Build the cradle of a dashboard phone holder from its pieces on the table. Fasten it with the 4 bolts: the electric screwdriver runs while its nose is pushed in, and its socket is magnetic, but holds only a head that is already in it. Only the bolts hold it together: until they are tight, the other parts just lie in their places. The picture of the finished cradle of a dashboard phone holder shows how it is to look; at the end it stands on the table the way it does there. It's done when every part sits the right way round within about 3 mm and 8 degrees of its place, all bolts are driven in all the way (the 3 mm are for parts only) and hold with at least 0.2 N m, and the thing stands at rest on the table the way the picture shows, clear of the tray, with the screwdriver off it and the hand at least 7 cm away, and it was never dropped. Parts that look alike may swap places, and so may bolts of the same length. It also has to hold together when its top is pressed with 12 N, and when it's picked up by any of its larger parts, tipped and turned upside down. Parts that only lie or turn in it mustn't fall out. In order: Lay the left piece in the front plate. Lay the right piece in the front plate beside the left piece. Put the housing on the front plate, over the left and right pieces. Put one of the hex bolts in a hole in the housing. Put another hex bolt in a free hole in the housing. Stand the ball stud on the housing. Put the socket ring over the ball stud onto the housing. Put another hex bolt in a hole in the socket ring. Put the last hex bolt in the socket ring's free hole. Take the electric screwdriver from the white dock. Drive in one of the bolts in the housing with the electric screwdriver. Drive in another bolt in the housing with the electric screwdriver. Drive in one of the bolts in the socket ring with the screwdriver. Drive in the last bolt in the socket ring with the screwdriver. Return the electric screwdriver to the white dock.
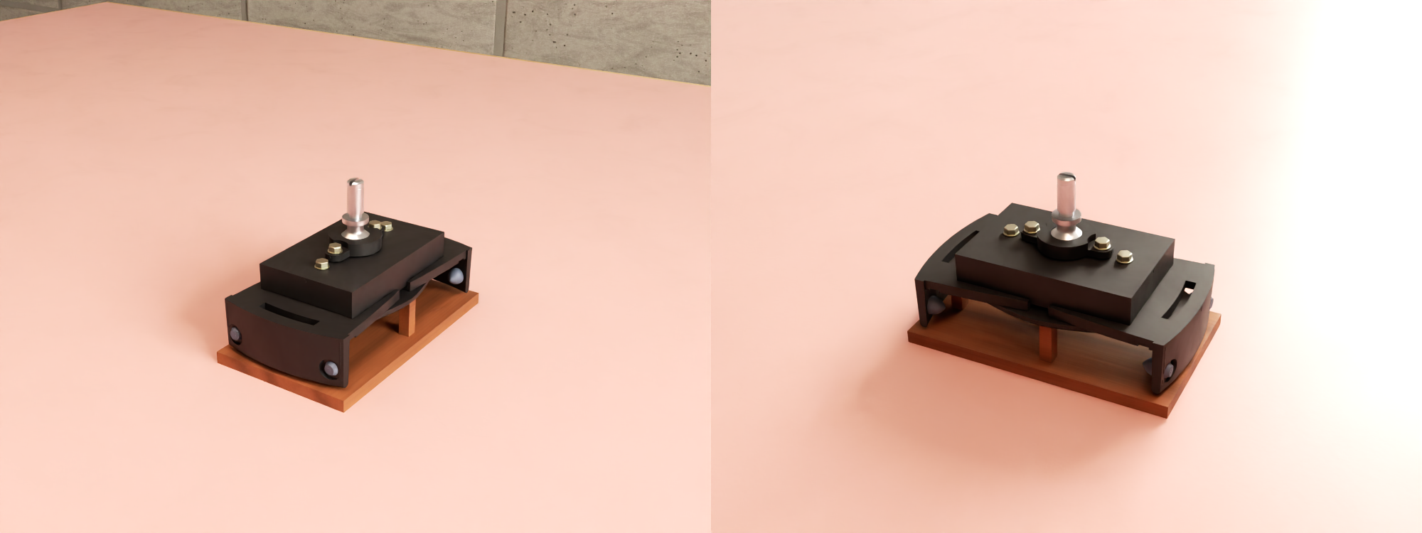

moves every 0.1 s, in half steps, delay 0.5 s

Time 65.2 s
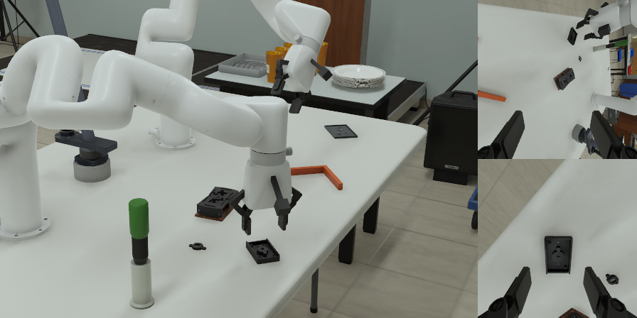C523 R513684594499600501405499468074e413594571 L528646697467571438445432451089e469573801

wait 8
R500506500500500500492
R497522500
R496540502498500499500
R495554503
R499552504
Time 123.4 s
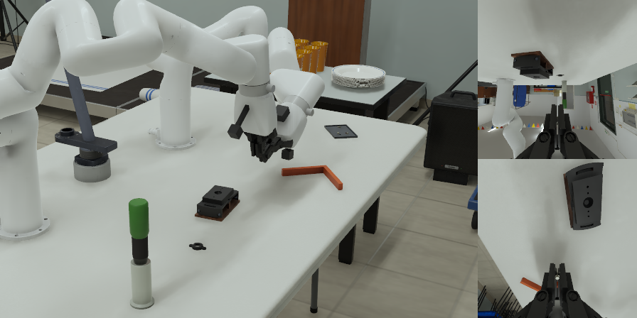C523 R510664660508599512416500554005e417578599 L514670666452546426584500445001e508620807

hold
hold
hold
L500500500500500500524
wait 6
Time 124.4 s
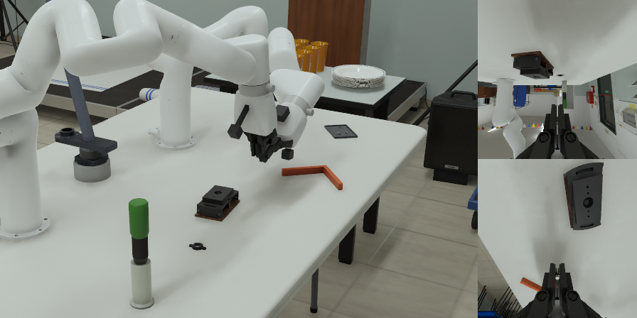C523 R510664660508599512416500554005e417578599 L514671666452546426584500445001e508620807

hold
hold
hold
hold
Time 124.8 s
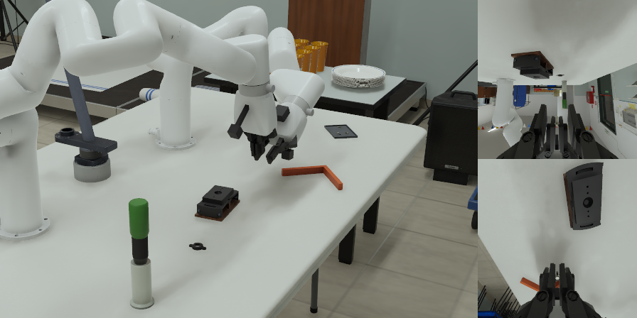C523 R510664660508599512416500554005e417578599 L514671666452546426584500445030e508620807

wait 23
R495492496 L508494509
R488484493 L514486520e487504518
R470490480497500503500 L526476540
R449508470495500506500 L529472553503500500479
R434524457492500509500 L541482569512496502500
R426528451492500509500 L542496577520496501500e463464529
R423532448492500509500 L550512587527494502500
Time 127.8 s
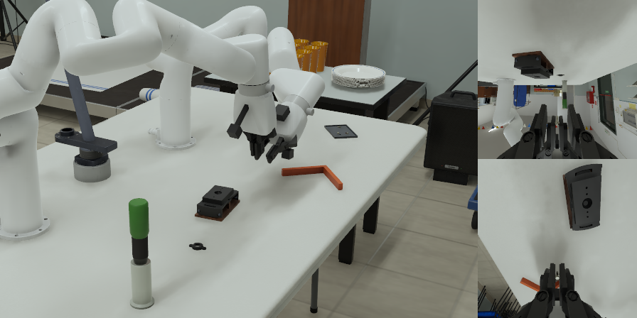C523 R509663659508599512416500554005e415577599 L515669668452546426584500446030e507620808

R425532453492500509500 L555516590533492501500e464450512
R436538462492500509500 L556520595536490501500
R450544469494500508500 L560522600537488500500
R473540480 L557520597534488500500e470450495
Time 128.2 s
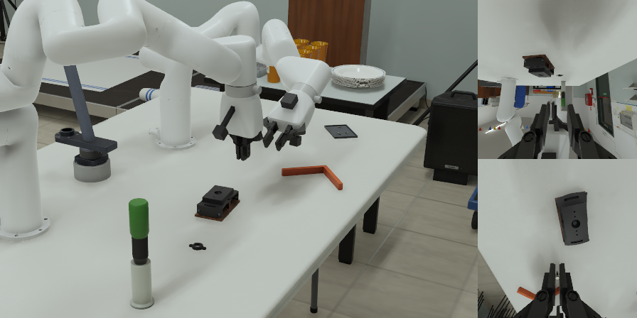C523 R497666651503600507416499554005e406572597 L522666681453551428585504448020e500615815

R488530490 L558518599535486498500
R497516497 L557518597534486497500e478458489
L558516599534486497500
R500500500 L557520600534484497500
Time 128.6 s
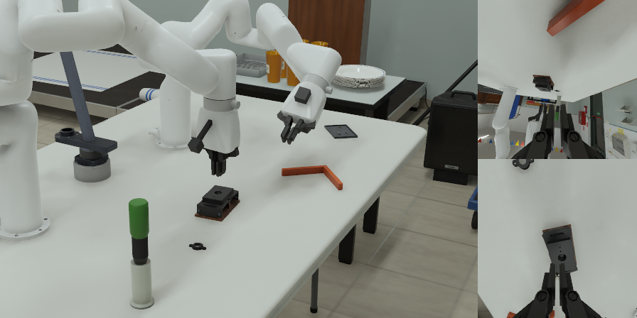C523 R484674643498600503416497554005e399568598 L533670699458566438589516456008e492605817

L555514596532486496500e487464481
L553518599532484496500
L556518602532482493500
L554518598531482492500
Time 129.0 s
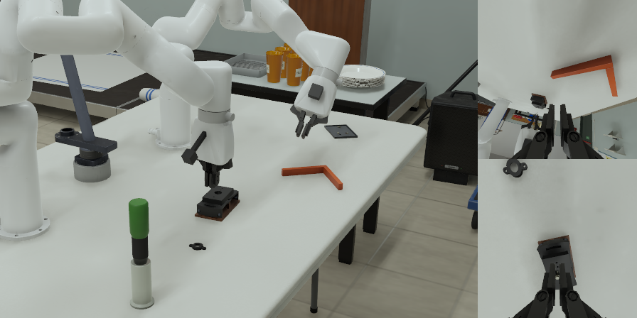C523 R482678642498600502416497554005e400569597 L545674720464580452593524471008e487596815

L552518596531484492500e499482483
L553516599531482492500
L553512599531482492500
L557514603530482489500
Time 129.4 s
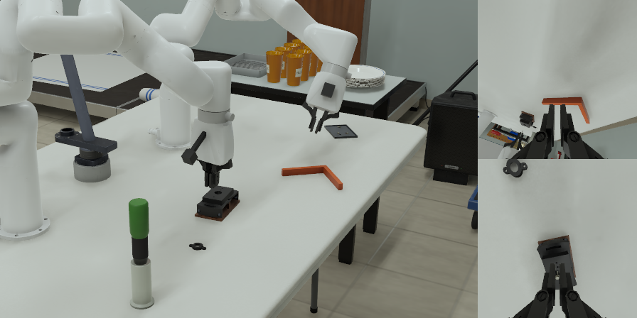C523 R482678641498600502416497554005e400569597 L556677740472590467596525487008e484589811

L557516600529482488500
L554518598529480488500
L554514598527480486500
L545512583524484487500
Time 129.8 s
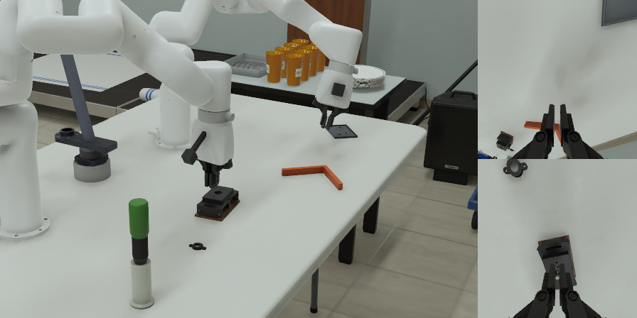C523 R482678641498600502416497554005e400569597 L565680757479596481598522502008e484586809

L540510570520486488500
L531508550516490490500
L522506536511494493500
L510504516505498497500
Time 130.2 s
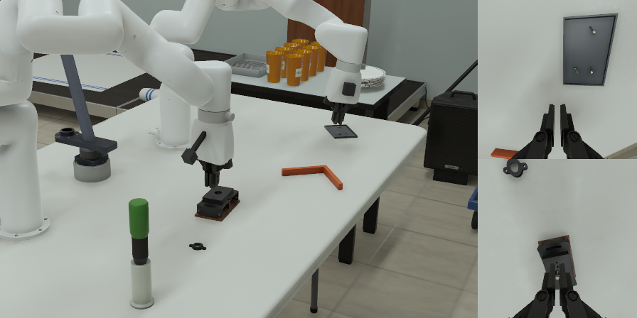C523 R482678641498600502416497554005e400569597 L578684781489599501597511521008e487585805

hold
hold
hold
hold
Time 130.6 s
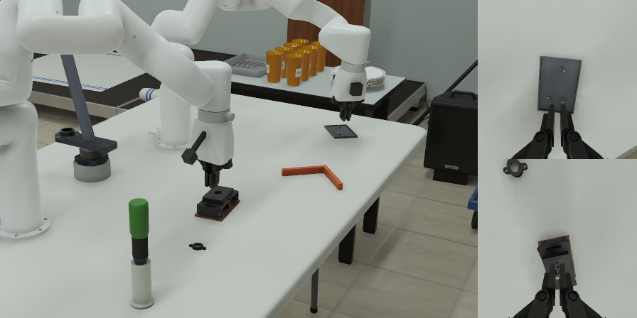C523 R482678641498600502416497554005e400569597 L584685793495599511596502530008e489586804

hold
hold
hold
hold
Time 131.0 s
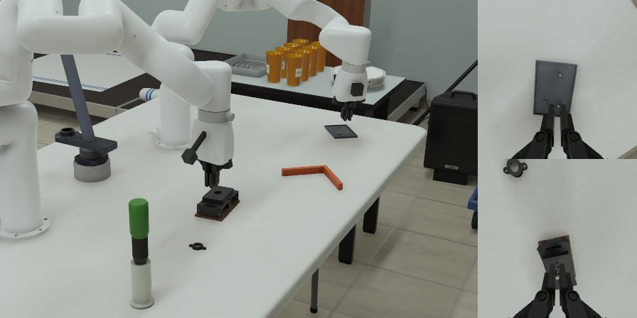C523 R482678641498600502416497554005e400569597 L585686793495599512595501530008e489586804

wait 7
R500510500
R500522500
R500528500
R500524500
R500514500
hold
hold
R500500500
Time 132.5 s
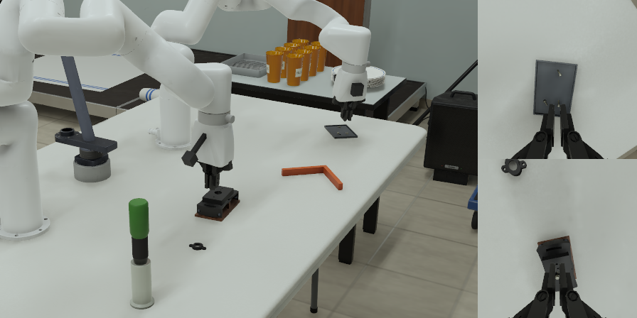C523 R482681641497600502416496554005e402570596 L584686793495599512595501530008e489586804

hold
R500502500
hold
R500502500
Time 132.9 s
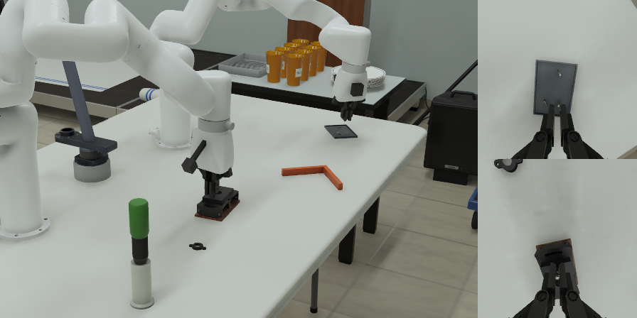C523 R482683641498600502416497554005e403571596 L584686793495599512595501530008e489586804

R500502500
R500504500
hold
R500502500
hold
R500502500
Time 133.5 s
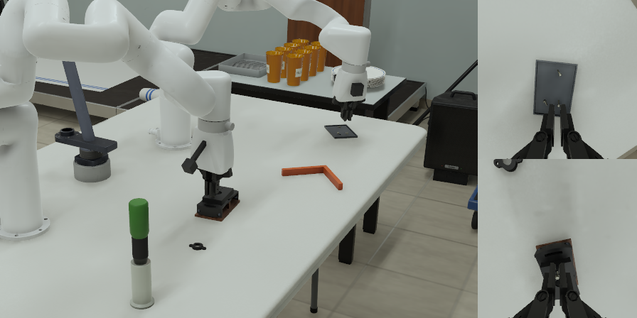C523 R482684641498600502416497554005e403571596 L584686793495599512595501530008e489586804

R498502499
R497504500
R498504499
R500504500
R500502500
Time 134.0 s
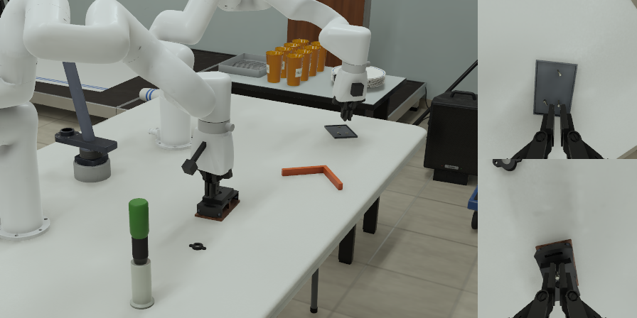C523 R482684641498600502416497554005e403571596 L584686793495599512595501530008e489586804

hold
hold
hold
hold
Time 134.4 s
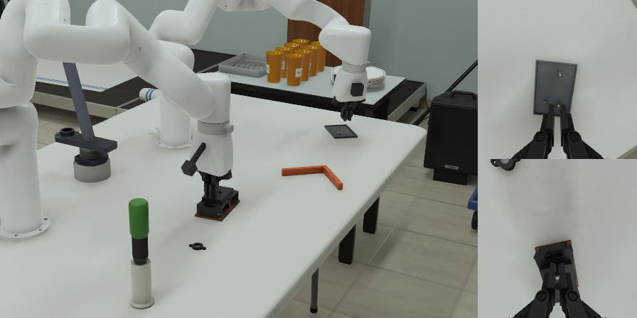C523 R482685641498600502416497554005e403571596 L584686793495599512595501530008e489586804

hold
hold
hold
hold
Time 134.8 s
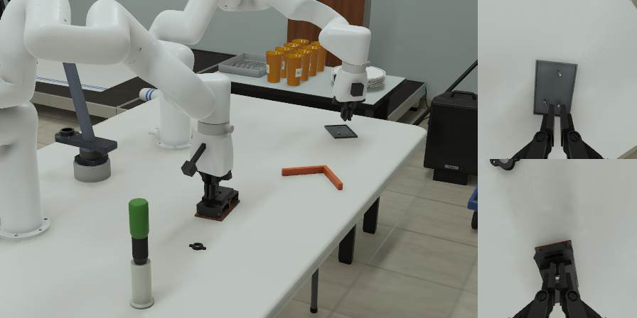C523 R482685641498600502416497554005e404571596 L584686793495599512595501530008e489586804

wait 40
R500500500500500500514
R500500500500500500507
hold
hold
R500498500 L500502500
R500490500 L499512502500498500500
R500478500 L499524504500496500500
R501464498 L498538506500494500500
R501456498 L499542507501494498500
R501458498 L499538504
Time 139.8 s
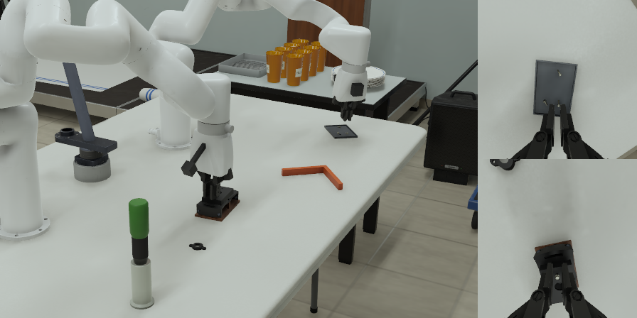C523 R482685641498600502416497554013e404571596 L584686793495599512595501530008e489586804

R500470500 L497528503
R500484500499500502500 L500514500
hold
hold
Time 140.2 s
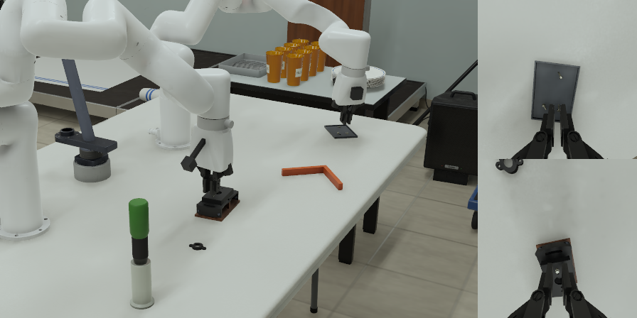C523 R482681641498600502416497554013e401570597 L584690794495599512595501532008e490588805

R500502497
hold
L502500501
L502502501
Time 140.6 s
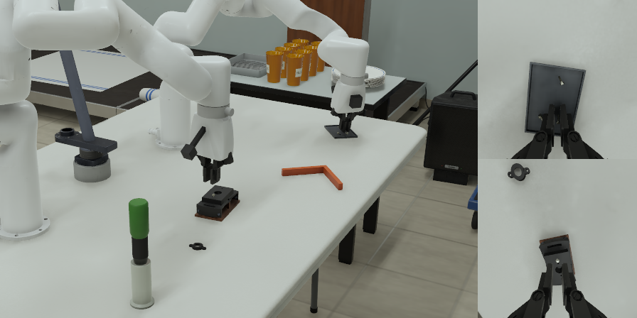C523 R482675641498600502416497554013e397567598 L584696795495599513594501533008e492590806

L503502500
L501504498
hold
hold
L500502500
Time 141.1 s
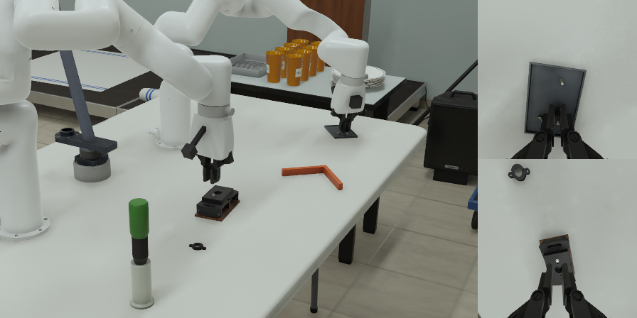C523 R482675641497600502416497554013e398568598 L584696795495599513594500533008e492590806

L500502500500500500492
hold
hold
L500502500
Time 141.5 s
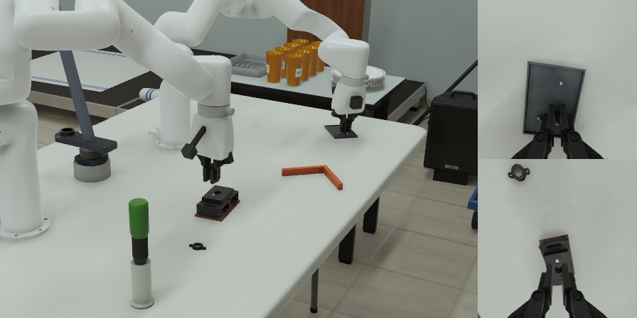C523 R482675641497600502416497554013e398568598 L584697795495599513594500533008e493591806

hold
hold
hold
hold
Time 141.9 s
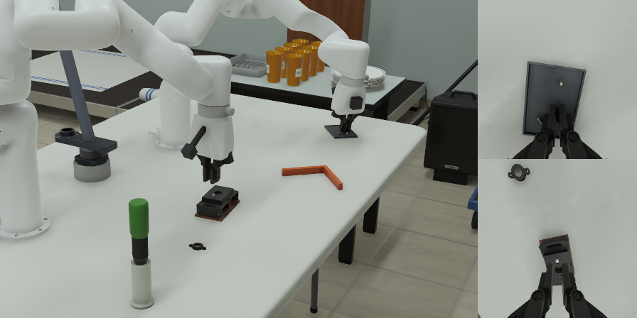C523 R482675641497600502416497554013e398568598 L584697795495599513594500533002e493591806

hold
hold
hold
hold
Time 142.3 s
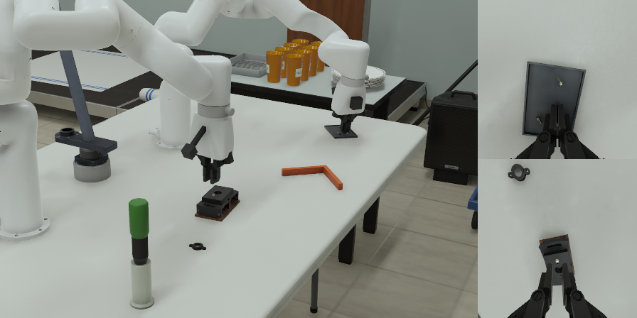C523 R482675641497600502416497554013e398568598 L585697795495599513594500533002e493591806

Le497516519
R502498501500500500540 L499494502
R505494504501500498540 L500480503
R509492505501500498540 L501458496499502502500
R510492506501500498540 L496438486497504503500
R512492507501500498540 L481442466490506505500
R515488510501500498540 L461462431484512510500
R518484513501500498540 L445484407477516515500
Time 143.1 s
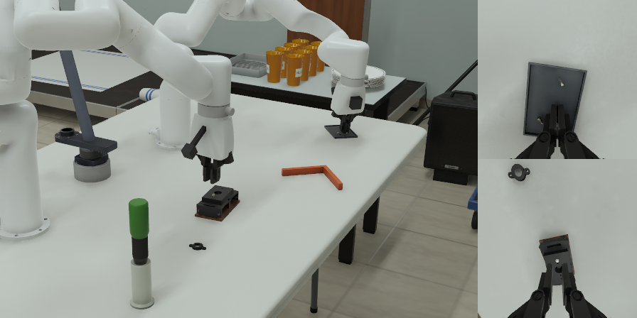C523 R482674641498600502416497554013e398568598 L584696795495599512594500534002e492592808

R521482512503500497500 L439488396474520515500
R522480514 L440488397473520514500
R524478512503500497500 L438490393471520512500
R526476516503500497500 L441490396471518512500
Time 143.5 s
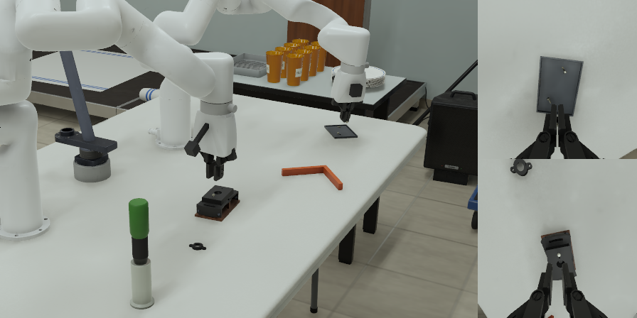C523 R484673643499600503416497554018e398568598 L582685790494599508595504530002e488588807

R527474518503500497500 L443488394470518511500
R529474519504500498500 L441488396471518510500
R530474520503500497500 L441488396469518508500e500522521
R531476519503502497500 L444486395471518507500
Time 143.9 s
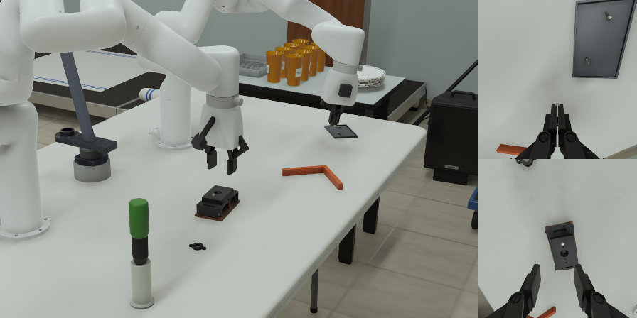C523 R489669645500600504416498554053e400569598 L570683769484599493597517515002e485586808

R530474523504500495500 L444486395468518507500e510532522
R531474519 L444484390469518505500
R529474519503500497500 L444492398469516505500e519540518
R529474519503500497500 L444490395468516504500
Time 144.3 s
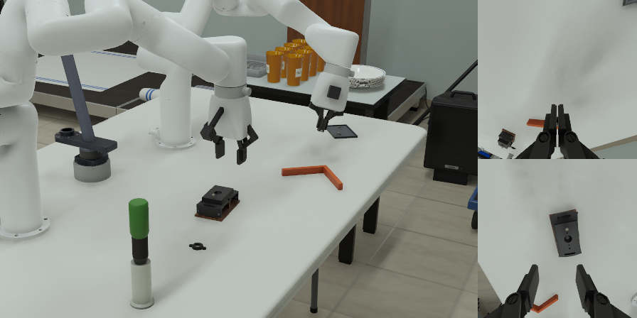C523 R494664649502600507416498554054e403570598 L558680747476594476597524498002e484588811

R530478514504500495500 L445492404468516504500
R525486513 L444488398466516503500e528548510
R521494512503500497500 L445490401467514501500
R518498513 L444490398467512501500e534554500
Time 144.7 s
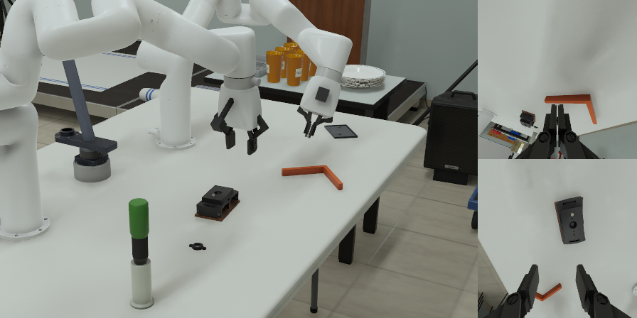C523 R501658654504600509416499554054e407572599 L545677723467585458594526478002e487595815

R519502511 L443488397467512501500
R515506513501500498500 L446488400469510500500e542558488
R508514509 L447488398467510499500
R506522502 L448490404467510499500
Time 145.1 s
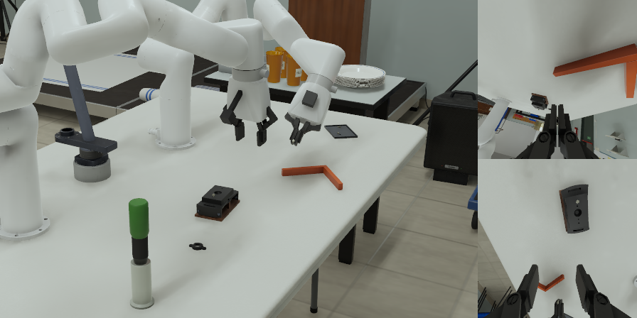C523 R506655657507599511416500554054e411574599 L534675703460573445590521462002e493604816

R503524505 L453492416470508498500
R502522504 L460494432477504499500
R502522501 L470496451483502499500
R503518500 L487498476490500499500e509522492
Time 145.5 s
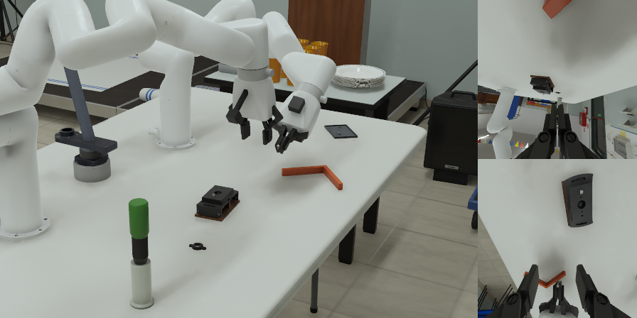C523 R509656659507599512416500554054e414576599 L523672681454559434586511451002e501615814

R500516503 L495500490
R502512501
R500514500
R500510503
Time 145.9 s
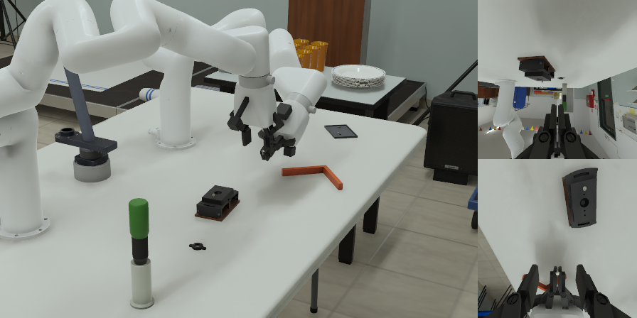C523 R510661659507599512416500554054e416578599 L515670667452548427584502446002e508623809

R500506500
L500500500
hold
hold
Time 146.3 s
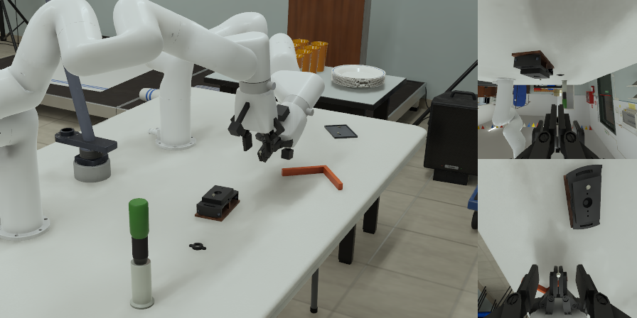C523 R510664660507599512416500554054e417579599 L514670666451546426584501445002e508625808

hold
hold
hold
hold
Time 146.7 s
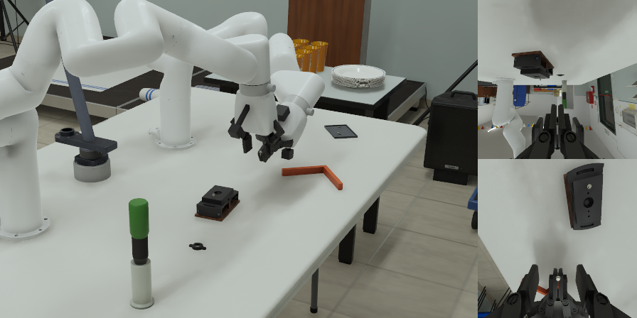C523 R510664660508599512416500554054e417579599 L514670666451546426584501446002e508625808

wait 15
R500500500500500500460
hold
R499500502
hold
R499500502500500500460
R502500501501500498463
hold
hold
hold
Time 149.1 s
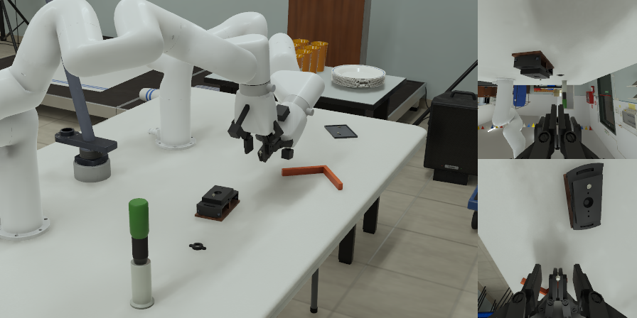C523 R510664660508599512416500554041e417579599 L514670666451546426584501445002e508625808

hold
hold
hold
hold
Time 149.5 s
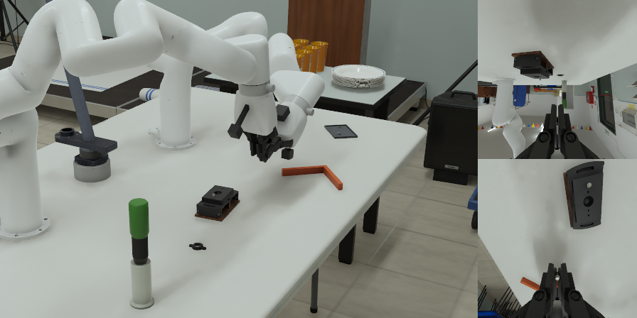C523 R510664660508599512416500554006e417579599 L514670666452546426584501446002e508625808

hold
hold
hold
hold
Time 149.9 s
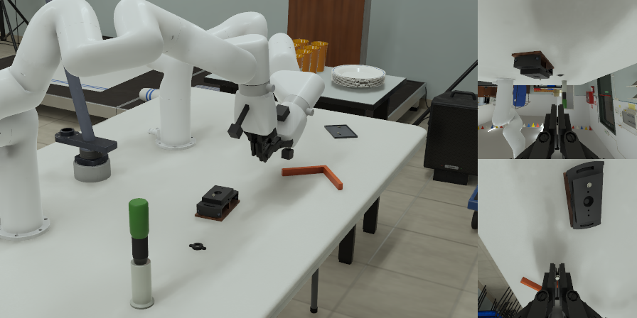C523 R510664660508599512416500554005e417579599 L514670666451546426584501446002e508625808

hold
L500500500500500500524
hold
hold
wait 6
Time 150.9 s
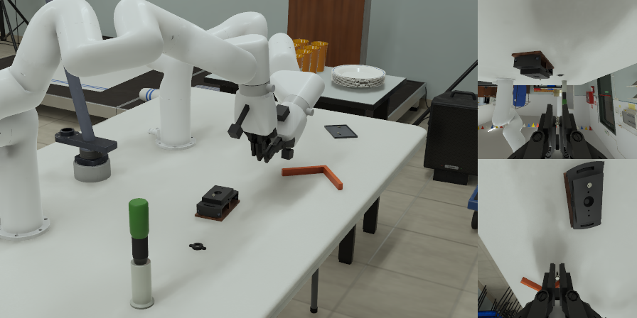C523 R510664660508599512416500554005e417579599 L514670666451546426584501446022e508625808

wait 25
R494494498499500502500 L505494510
R485484496 L512488520500500500504
R468490491496500505500 L524478533503500497500
R449512483494500508500 L529472546507500495500e475482526
R429534479491500511500 L529470546516498493500
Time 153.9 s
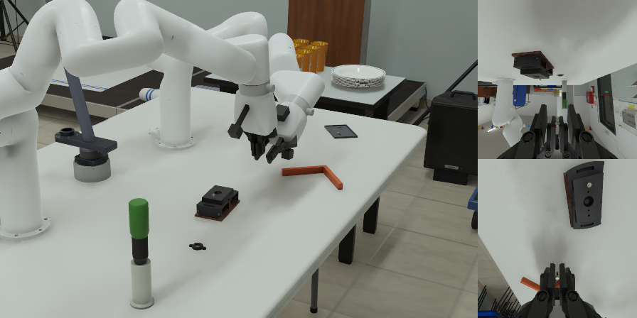C523 R510664660508599512416500554005e417579599 L514670666451546426584501446030e508625808

R418540476491500511500 L522476539527498489500
R420546483491498511500 L508478525534498484500
R438550484494500508500 L508484522537496481500
R465542492496500505500 L502484520535498483500
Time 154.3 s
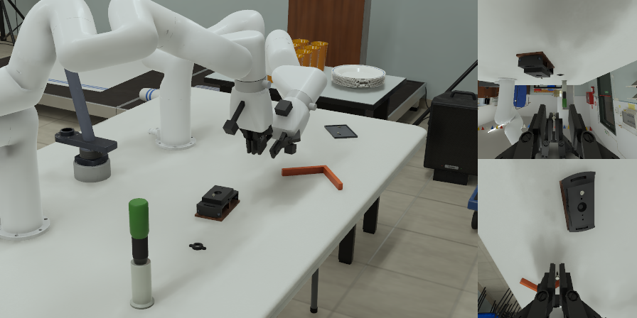C523 R506663659506599510416499554005e414577599 L517667671452548426584500445034e506624811

R484536494497500503500 L501482517535496483500e476424469
R496522499 L506482518535494483500
L503484518535496480500
L505482519535496480500
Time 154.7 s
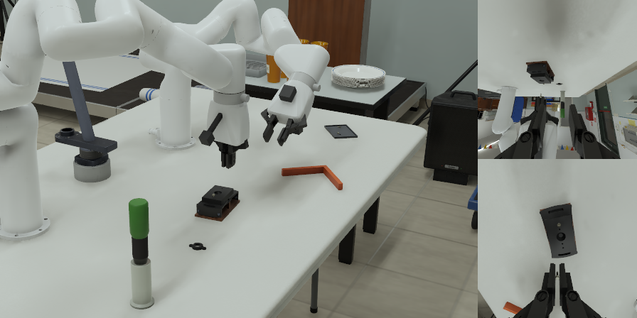C523 R490672655499600504416497554005e407572599 L521662678459565436585503448034e501611812

L505484519534496481500
R500500500 L506480518535494480500e468442455
L506484518534494481500
L504480517535494480500
